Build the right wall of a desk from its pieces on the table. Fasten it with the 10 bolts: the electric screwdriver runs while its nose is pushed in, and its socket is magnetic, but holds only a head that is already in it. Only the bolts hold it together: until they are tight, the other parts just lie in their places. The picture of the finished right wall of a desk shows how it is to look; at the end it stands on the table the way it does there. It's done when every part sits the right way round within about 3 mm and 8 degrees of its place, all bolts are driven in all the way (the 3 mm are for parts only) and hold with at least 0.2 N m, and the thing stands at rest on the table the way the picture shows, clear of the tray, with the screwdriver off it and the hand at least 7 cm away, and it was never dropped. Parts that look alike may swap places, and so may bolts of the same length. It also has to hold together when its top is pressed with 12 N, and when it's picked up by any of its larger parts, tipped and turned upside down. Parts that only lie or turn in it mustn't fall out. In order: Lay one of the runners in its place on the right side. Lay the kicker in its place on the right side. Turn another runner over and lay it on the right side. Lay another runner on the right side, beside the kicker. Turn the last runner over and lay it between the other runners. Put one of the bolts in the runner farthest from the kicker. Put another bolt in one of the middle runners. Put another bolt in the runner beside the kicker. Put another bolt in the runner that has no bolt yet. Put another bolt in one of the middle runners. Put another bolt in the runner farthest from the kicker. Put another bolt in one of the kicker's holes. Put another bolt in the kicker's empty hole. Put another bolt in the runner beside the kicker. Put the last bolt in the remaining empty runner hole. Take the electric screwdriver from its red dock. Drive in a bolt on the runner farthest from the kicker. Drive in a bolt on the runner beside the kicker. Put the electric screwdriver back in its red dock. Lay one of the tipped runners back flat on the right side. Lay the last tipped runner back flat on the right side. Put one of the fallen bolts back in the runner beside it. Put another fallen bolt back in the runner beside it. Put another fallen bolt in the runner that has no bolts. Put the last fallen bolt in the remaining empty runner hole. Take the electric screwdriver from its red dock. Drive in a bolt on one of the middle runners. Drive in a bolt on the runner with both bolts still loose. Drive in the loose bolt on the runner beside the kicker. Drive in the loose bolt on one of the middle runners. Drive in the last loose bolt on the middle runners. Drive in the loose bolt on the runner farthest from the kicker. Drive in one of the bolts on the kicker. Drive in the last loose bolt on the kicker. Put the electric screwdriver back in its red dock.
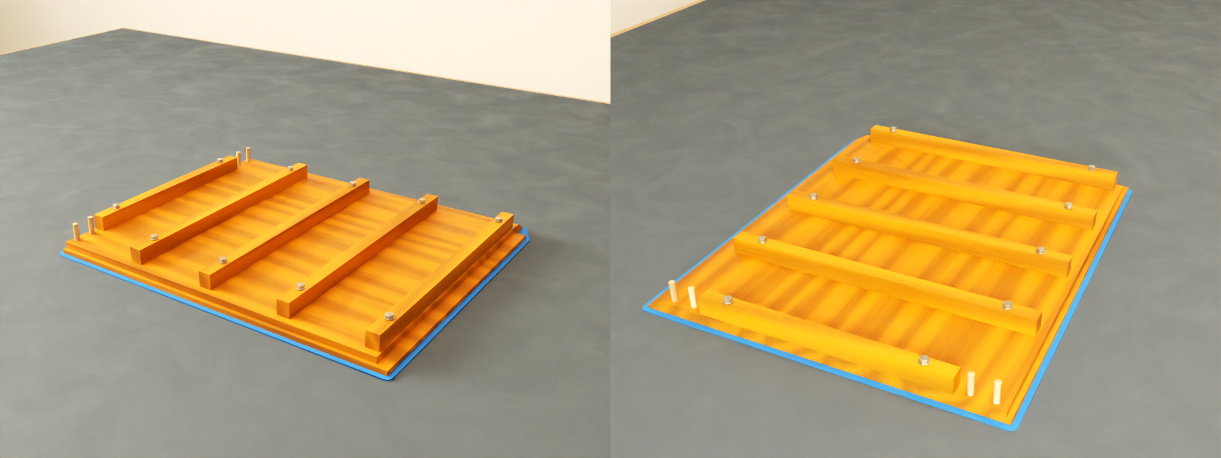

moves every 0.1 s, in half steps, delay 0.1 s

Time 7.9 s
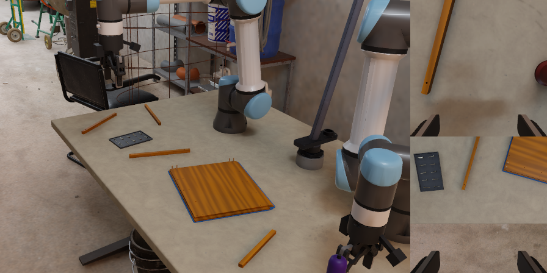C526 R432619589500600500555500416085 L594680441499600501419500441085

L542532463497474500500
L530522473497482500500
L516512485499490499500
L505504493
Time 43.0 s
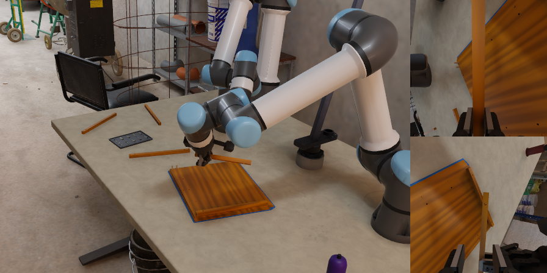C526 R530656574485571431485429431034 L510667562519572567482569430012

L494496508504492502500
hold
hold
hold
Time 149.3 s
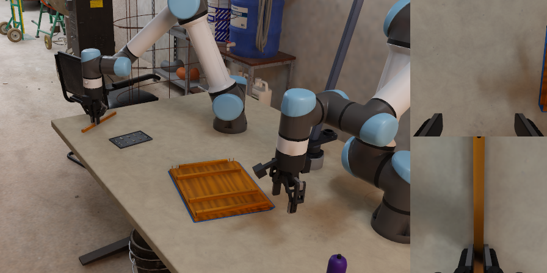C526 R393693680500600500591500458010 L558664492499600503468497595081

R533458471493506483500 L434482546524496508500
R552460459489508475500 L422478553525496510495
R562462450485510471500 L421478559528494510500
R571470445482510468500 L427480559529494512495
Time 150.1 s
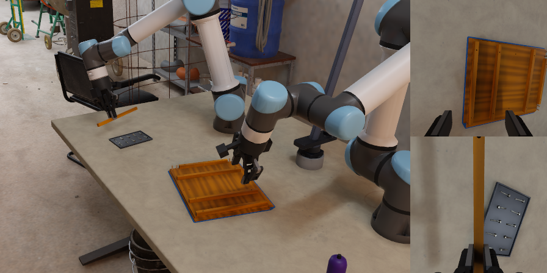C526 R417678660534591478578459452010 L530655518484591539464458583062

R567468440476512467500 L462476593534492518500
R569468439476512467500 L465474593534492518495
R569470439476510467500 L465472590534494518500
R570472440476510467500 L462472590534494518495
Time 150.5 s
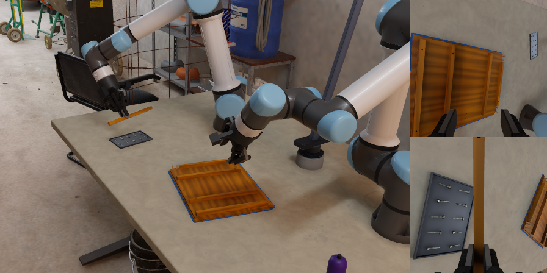C526 R431671646551577461561436454010 L522650538471576558466436568052

R569472442475512469500 L465472590533492519500
R567468440475512469500 L472474589532492517495
R567466440473512470500 L485478591530494519500
R570466440473512470500 L494482593530494519495
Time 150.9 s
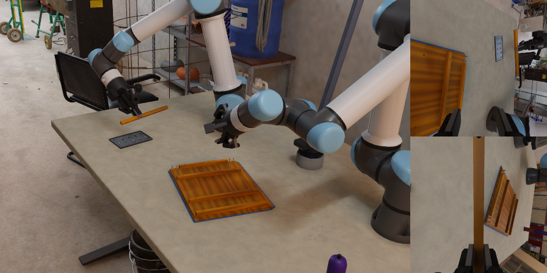C526 R446664633562556445542417462010 L515644557460558571471419550043

R570466440472512471500 L504480595529492517500
R572468439472512471500 L511478597529494517497
R569468442470512473500 L513478587526496517500
R567468443470512473500 L514482579523496514500
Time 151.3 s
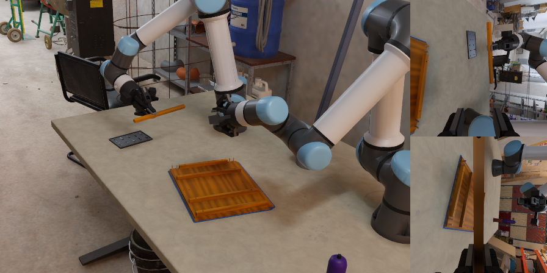C526 R461657620565531431521405477010 L516640578451539578479408533035

R566470442472512474500 L511488557518498511500
R566468439470512476500 L508492536514500509500
R567468440470510476500 L505496517
R566470444470510476500 L502498506504500502503
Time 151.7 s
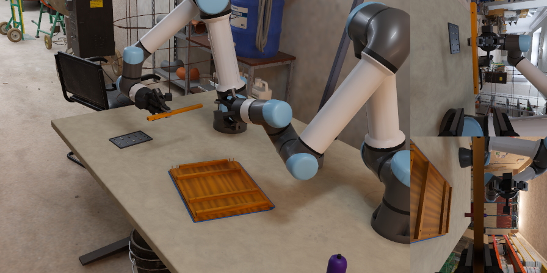C526 R476650607562504422503400497010 L518637589447527581485404523035

R563474447470512478500 L500500500503500500503
R555478454473510481500 L500500500501500501495
R542484466480506486500
R525488477485504489500
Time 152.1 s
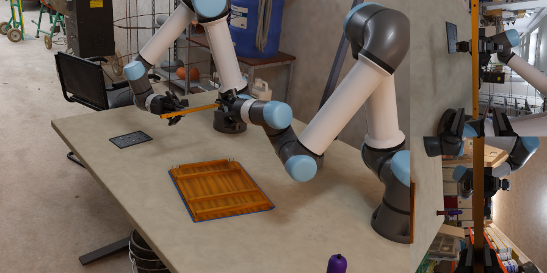C526 R488644596555480419489402517010 L519637589447526581486403522034

R512494489
hold
hold
R500500500
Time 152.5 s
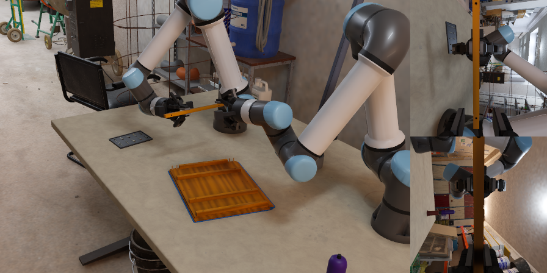C526 R491643594553474419486403522010 L519637589447526581486403522034

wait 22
L499502501
L494504505
L487508512
L478512520
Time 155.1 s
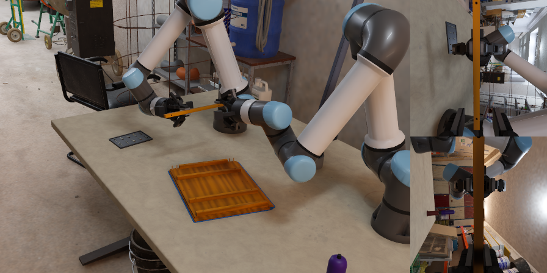C526 R491643594553474419486403521010 L518637590447526581486403522034

L470514527
L463514530
L466512528500500500503
L476510524500500500503
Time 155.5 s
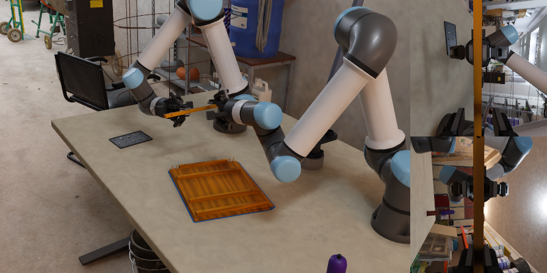C526 R491643594553474419486403521010 L512640595447526581486403522034

L485508516501500501495
L491504511
L497502505
L500500503
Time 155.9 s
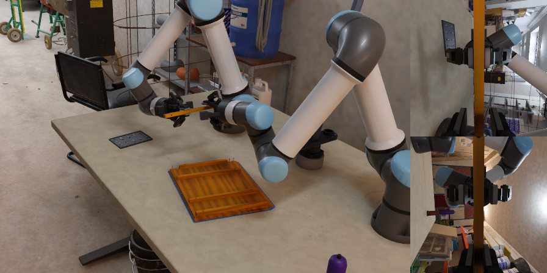C526 R491643594553474419486403521010 L508642599448526581486403522030

L500500500
hold
L500500500500500500470
L500500500
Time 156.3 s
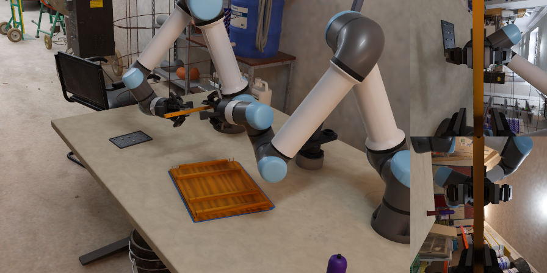C526 R491643594553474419486403522010 L508642600447525581486403521030

hold
hold
hold
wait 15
R500500500500500500527
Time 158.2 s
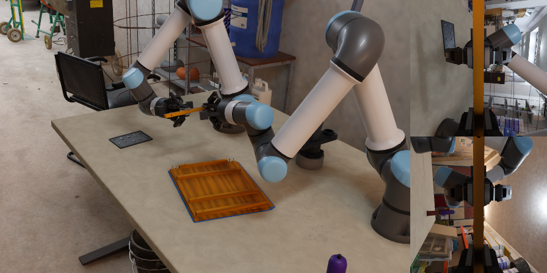C526 R491643594553474419486403522010 L508642600447526581486403521009

hold
hold
hold
R497500503
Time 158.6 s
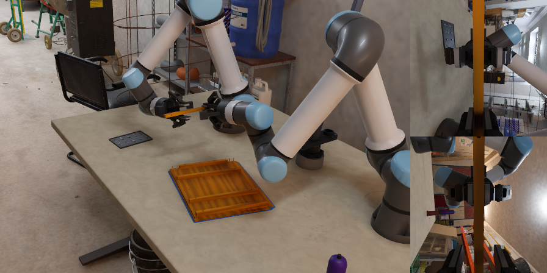C526 R491643594553474419486403522037 L508642600447526581486403521009

R494502511
R486504520
R477508534500502500500
R469512543501502501500 L501502499499500499500
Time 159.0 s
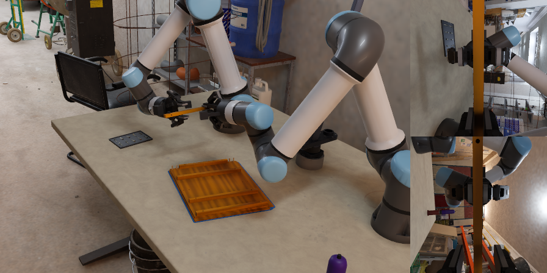C526 R489644597553474419486403522037 L508642600447526581486403521009

R465514545505504503500 L502506496496500496500
R465516542509508508503 L505512490491502492500
R468516536515514511500 L511522485484504491500
R470516529520518514506 L514530480477504486500
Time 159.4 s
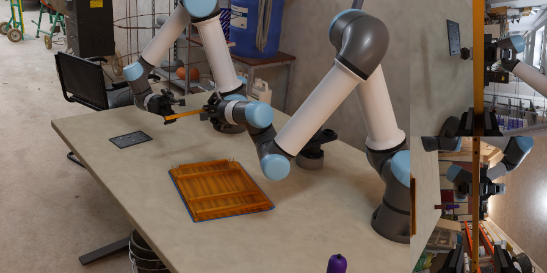C526 R481647607549480415490402518040 L508644598449531580483405526009

R472514522523522514500 L517536474471504483500
R473514521526524514503 L519538470470506481500
R472512520528524513500 L520540471467508481500
R471512518528524513503 L520538471467506481500
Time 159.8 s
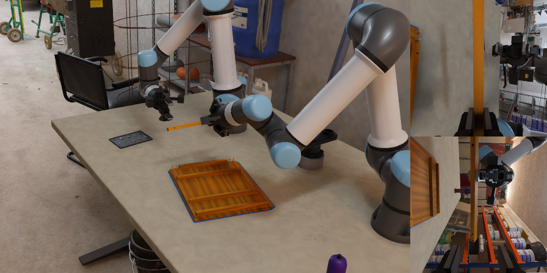C526 R475651612536499407501400501046 L512652592457551575474414544009

R472514520528524513500 L520538471467506481500
R472514520529524512503 L519538470466506482500
R470512521531524510500 L519538470466506482500
R472512522531524508503 L519538470467506484500
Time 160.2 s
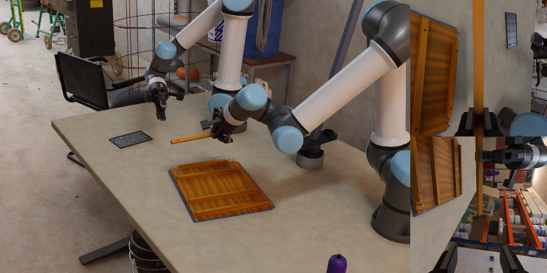C526 R469654617519520404507402481051 L516661586469572562467431565009

R472514522529526506500 L519536470467508484500
R472514522529526506503 L520536469467506484500
R472512525529526506500 L520536469468506485500
R472510525531526505504 L519538470467506487500
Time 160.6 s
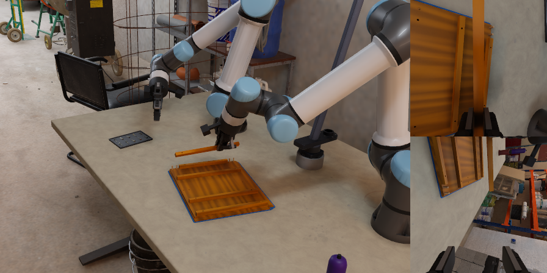C526 R463657622502541409506409460056 L520669579481588544464452580009

R473510524530526503500 L519538470465506485500
R473512524530526500503 L517536468465508485500
R473514524530526500500 L516534467467508487500
R473514524528526499503 L514532471468506488500
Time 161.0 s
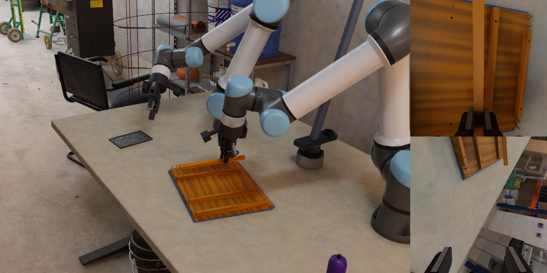C526 R457660627486559421497420441063 L524677572493597522466477591009

R473514524528526499500 L514530477471504491500
R473514524530526498503 L511522482476504494500
R472514525529526496500 L508514488485504495500
R472514525527526495503 L503508492492502497500
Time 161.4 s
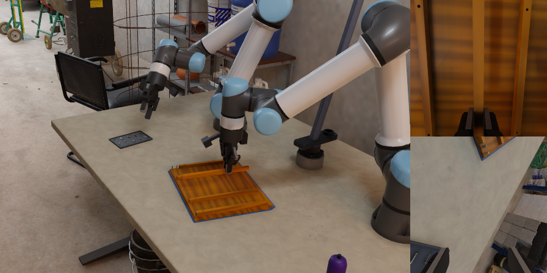C526 R451663633474575439482434427068 L527683567499600503468497595009

R473514524527526492500
R473512524527526492503
R473512524527526492500
R473512524528526489503
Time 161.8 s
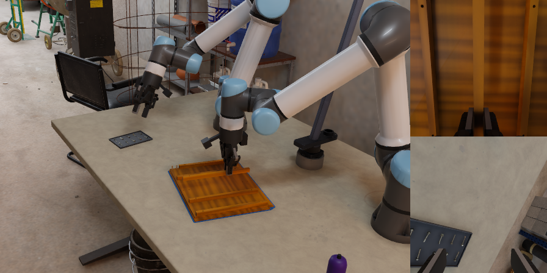C526 R445666639470587460464451421074 L527684566500600500469500595009

R472512522526526487500
R473512524526526487503
R476512524525526486500
R476512524525526486503
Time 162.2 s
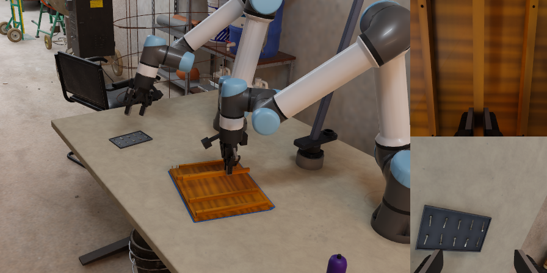C526 R439669644474595483445471422080 L527684566500600500469500595009

R475514523524526484500
R476514521522524483500
R479510521519522483500
R483508517515518487503
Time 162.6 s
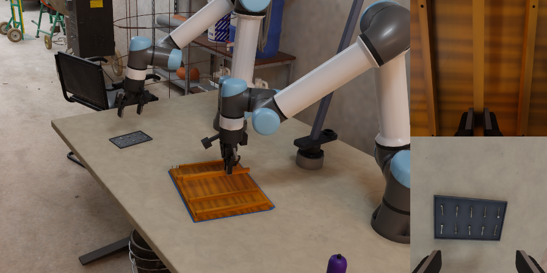C526 R434672649485599503428491431082 L527684567500600500469500595009

R489506512510512491500
R495504507506508495500
R497500503
hold
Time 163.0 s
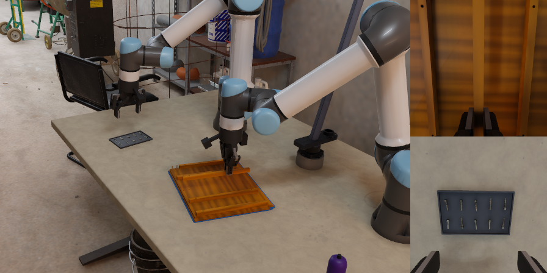C526 R432673652491599511422500437085 L527684566500600500469500595009

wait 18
L500502500
L503506500
L503514500
L500524500
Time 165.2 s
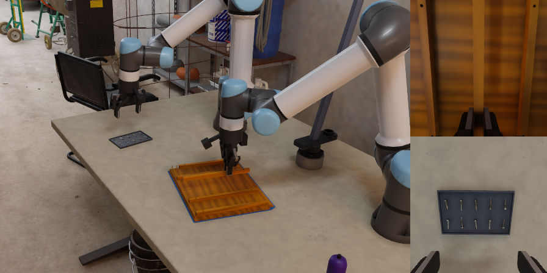C526 R432673652491599511422500437085 L528684566500600500469500595009

L500534500
L500532500
L500526500
L501520501
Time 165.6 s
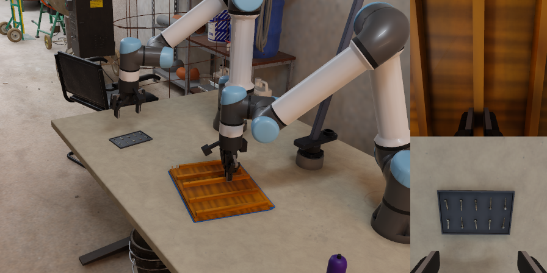C526 R432673652491599511422500437085 L528690567500600500469500595009

L503514500
L503506500
L503506500
hold
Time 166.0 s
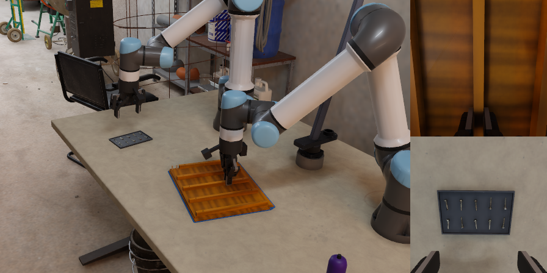C526 R432673652491599511422500437085 L528693567500600500469500595010

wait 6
L501504501
L501502501500500500516
hold
hold
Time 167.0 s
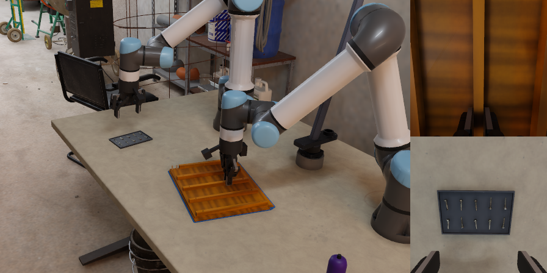C526 R432673652491599511422500437085 L528693567500600500469500595024

hold
hold
L500496500
L500490500500500500504
L500480500
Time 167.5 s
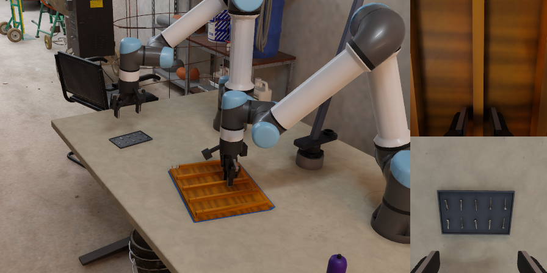C526 R432673652491599511422500437085 L528693567500600500469500595026

L500472500500500500515
L500464500
L500458500499500499520
L500454500
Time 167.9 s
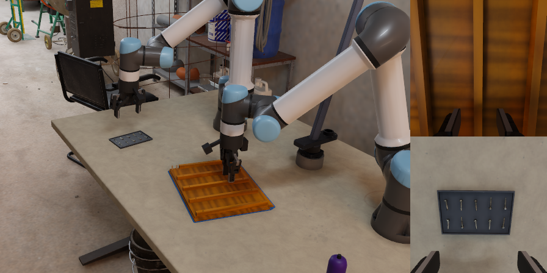C526 R432673652491599511422500437085 L528688567499600500469500595043

L500454500501500499514
L500460500
L500468497499500499504
L499478499
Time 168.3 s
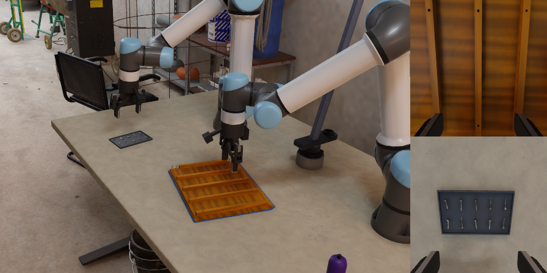C526 R432673652491599511422500437085 L528678567500600501469499595080

L500486500500500500500
hold
L500498500
hold
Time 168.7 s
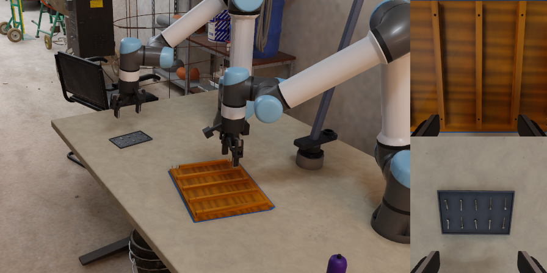C526 R432673652491599511422500437085 L528674566500600500469500595085

hold
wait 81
R497500500500500500494
R493504501
R488510505497500497483
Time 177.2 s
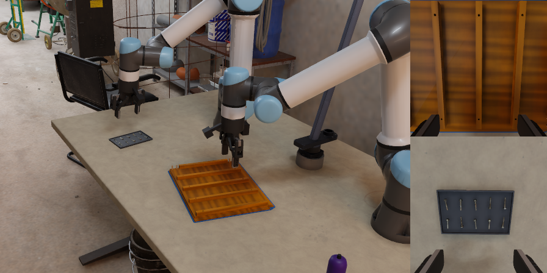C526 R431673652491599511422500437079 L528674566500600500469500595085

R481520509496500496500
R472528514493500495477
R465534518492500494500
R462536520491500492480
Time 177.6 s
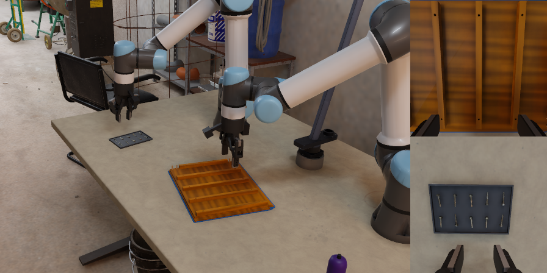C526 R426678654495600507422500437037 L528674566500600500469500595085

R465536518491500492500
R471528515493500495496
R481518512496500498500
R488510508497500500500
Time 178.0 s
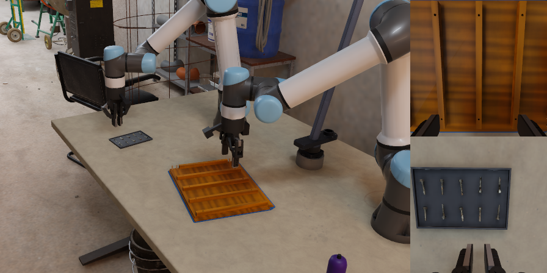C526 R420685658500600501422501437013 L528674566500600500469500595085

hold
hold
hold
hold
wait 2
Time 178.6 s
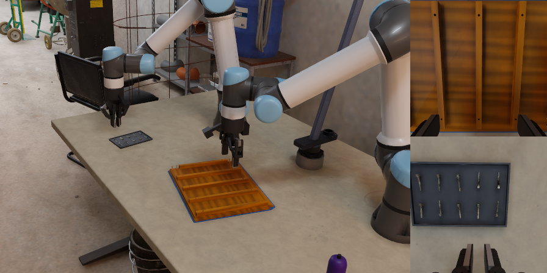C526 R419685658500600500422500437013 L528674566500600500469500595085

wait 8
R501502499501500501500
R503504497504500504500
R506506492511500509500
R509508486519500515500
R512512484524502518500
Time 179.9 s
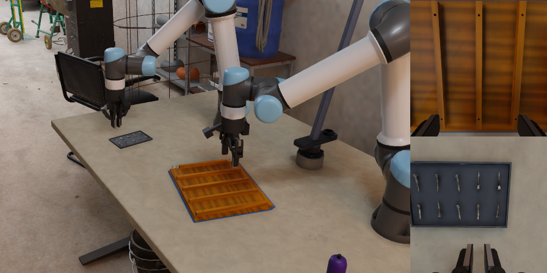C526 R419686657497600504422500437013 L528674566500600500469500595085

R515512484527502521500
R517512483528500523500
R515512481528500523500
R514514480527502521500
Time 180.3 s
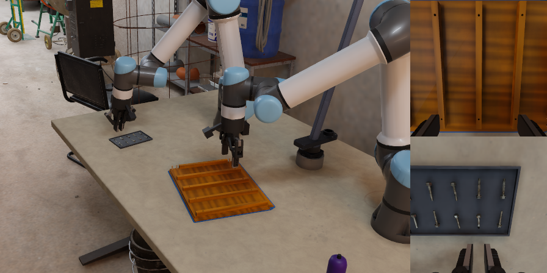C526 R422689654482596523422500437013 L528674566500600500469500595085

R515514481526502523500
R512514484524500521500
R511514488522500518500
R508516491516500512500
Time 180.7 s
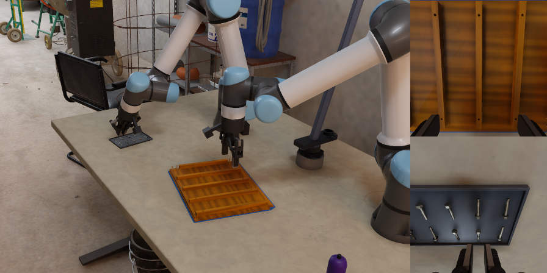C526 R425691650468585541421500438013 L528674566500600500469500595085

R505516493508500506500
R503514497
R500510500
hold
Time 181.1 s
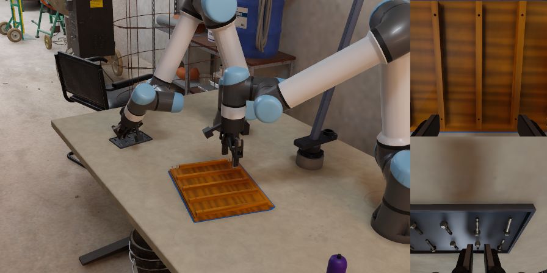C526 R426694649463580547421500438013 L528674566500600500469500595085

hold
R500504500
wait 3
R500504500500500500493
R500504500500500500493
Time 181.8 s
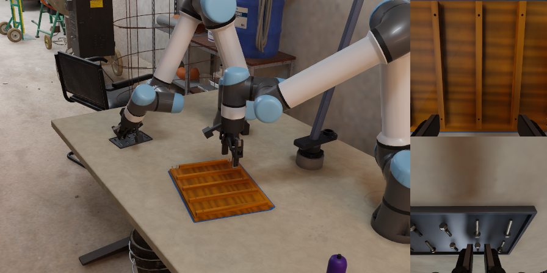C526 R426695649463580547421500438014 L528674566500600500469500595085

R500504500499500499491
hold
hold
hold
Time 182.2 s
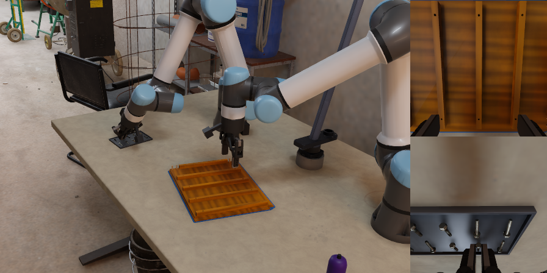C526 R426695649463580547421500438006 L528674566500600500469500595085

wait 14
R500502500 L502498496
R500496500 L502496487
R501484499 L507492472
R501466499 L514484450
R506456492499500499500 L520478432
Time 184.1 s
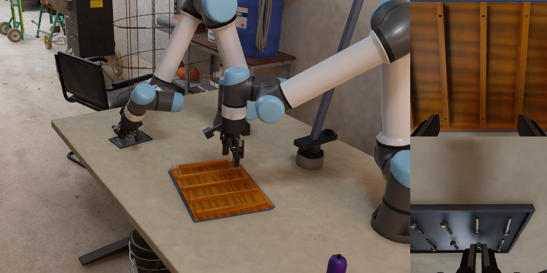C526 R426693648463580547421500438006 L529674563500600500469500595085

R517456477495502494500 L525474419
R528464459489504491500 L529472412
R539474441482506486500 L529472410
R548486428480506483500 L528474408
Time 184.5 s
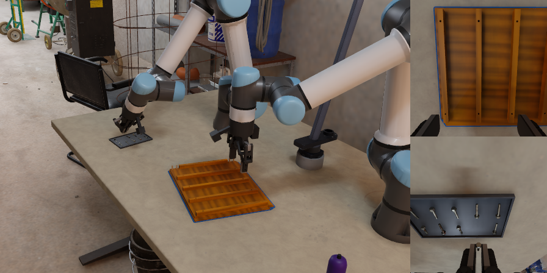C526 R430685644466583544421500439006 L534668547499600501469499595085

R553492421477506483500 L528474408
R554494420476506482500 L527472410
R552494419473506481500 L524472409
R553496418473508481500 L525472408
